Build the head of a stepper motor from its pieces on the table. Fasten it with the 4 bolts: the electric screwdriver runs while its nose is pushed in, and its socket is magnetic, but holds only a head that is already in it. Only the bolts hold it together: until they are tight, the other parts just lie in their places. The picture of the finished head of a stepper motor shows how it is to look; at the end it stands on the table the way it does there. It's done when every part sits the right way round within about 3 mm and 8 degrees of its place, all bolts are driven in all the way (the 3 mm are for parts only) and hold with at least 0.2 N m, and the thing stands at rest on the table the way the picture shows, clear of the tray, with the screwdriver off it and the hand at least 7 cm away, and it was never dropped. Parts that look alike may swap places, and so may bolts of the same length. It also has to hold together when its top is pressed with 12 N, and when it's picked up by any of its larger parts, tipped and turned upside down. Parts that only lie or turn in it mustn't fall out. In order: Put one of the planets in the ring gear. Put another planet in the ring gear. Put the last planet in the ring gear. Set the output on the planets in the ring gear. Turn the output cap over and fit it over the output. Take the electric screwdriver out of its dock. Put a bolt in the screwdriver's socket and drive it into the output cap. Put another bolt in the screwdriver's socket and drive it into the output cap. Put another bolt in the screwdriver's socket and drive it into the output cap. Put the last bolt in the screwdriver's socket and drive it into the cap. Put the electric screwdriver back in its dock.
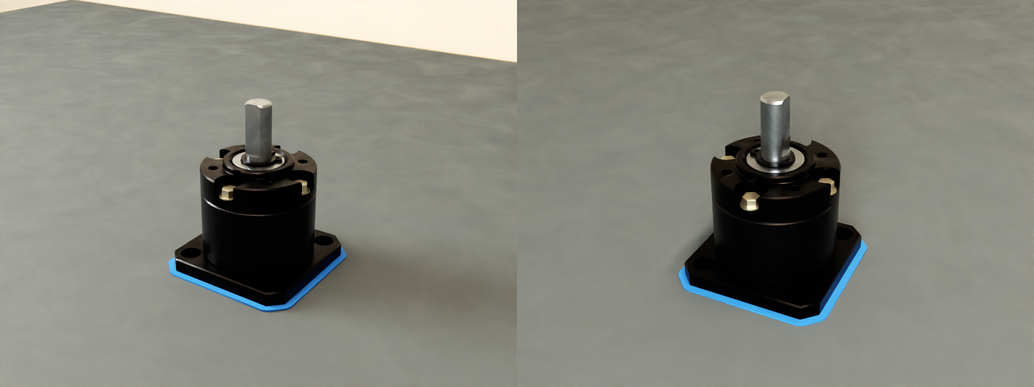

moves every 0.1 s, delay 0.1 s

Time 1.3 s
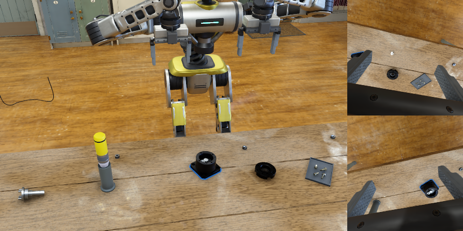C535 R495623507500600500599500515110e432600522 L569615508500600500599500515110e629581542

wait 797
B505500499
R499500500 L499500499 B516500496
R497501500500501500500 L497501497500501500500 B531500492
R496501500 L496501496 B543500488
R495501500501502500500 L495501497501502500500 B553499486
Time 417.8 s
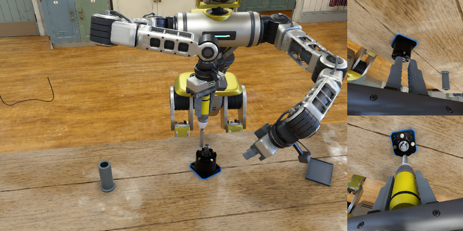C535 R520642455499600501421500439034e450578464 L551657424458581540432501427012e613609462

hold
hold
hold
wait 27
R499501499
hold
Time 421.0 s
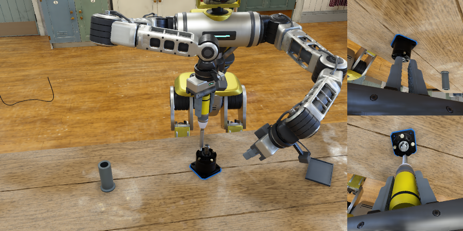C535 R520642455500600501421500439034e450578465 L551658424458581540432501427012e613609462

R500500499
R501500500
R501503500
R500504501
hold
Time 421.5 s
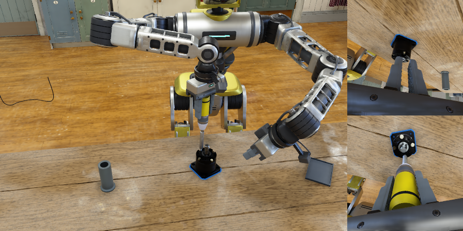C535 R520644455499600501421500439034e450579464 L551658424458581540432501427012e613609462

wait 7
R500499500
R500501500
R500504500
R500505500
R500505500
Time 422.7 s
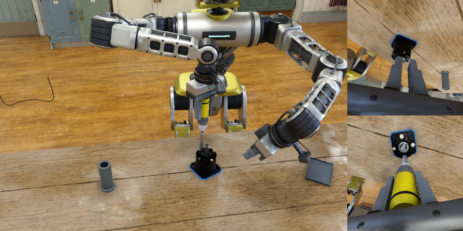C535 R520645455500600501421500439034e450579464 L551658424458581540432501427012e613609462

R500505500
R500507500
R500506500
hold
hold
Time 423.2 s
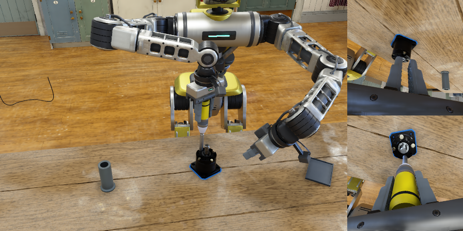C535 R520647455499600501421500439034e450580464 L551657424458581540432501427012e613609462

hold
R499504500
hold
R499505500
hold
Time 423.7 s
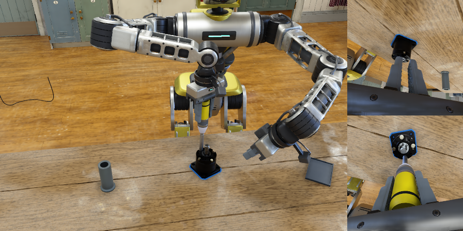C535 R520647455500600501421500439034e450581464 L551658424458581540432501427012e613609462

R500504500
hold
hold
hold
R499504500
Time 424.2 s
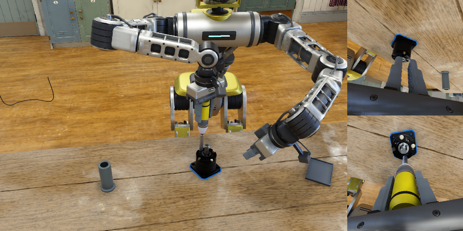C535 R520647455499600501421500439034e450581463 L551657424458581540432501427012e613609462

R499505500
hold
hold
hold
hold
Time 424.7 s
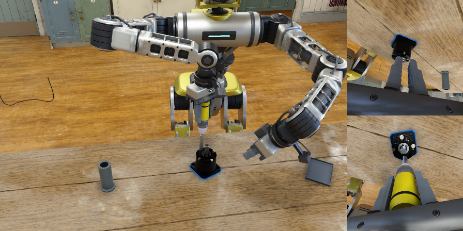C535 R520648455500600501421500439034e450581463 L551657424458581540432501427012e613609462

hold
R500504500
hold
R499504501
R499504501
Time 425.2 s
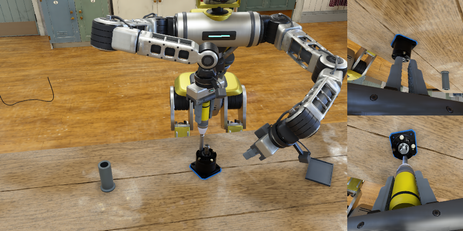C535 R520648455499600501421500439034e450581463 L551657424458581540432501427012e613609462

R499504500
R500504500
hold
hold
hold
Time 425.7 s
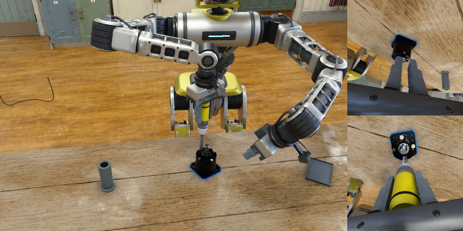C535 R520648455499600501421500439034e450581463 L551657424458581540432501427012e613609462

R499504500
hold
hold
hold
hold
